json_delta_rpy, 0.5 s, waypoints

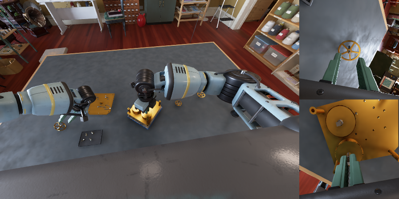R 433 -37 103, -1 0 -100, 76 -66 0, 5. L 464 398 58, -23 75 -62, -21 58 79, 31. Camera 160 -11 593, 57 -9 -82, -15 -99 0

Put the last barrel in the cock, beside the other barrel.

{"right": {"position": {"x": 0.0, "y": 0.0, "z": 0.5}, "grip": 0.18}, "left": {"position": {"x": -0.2, "y": -0.2, "z": 0.2}}}
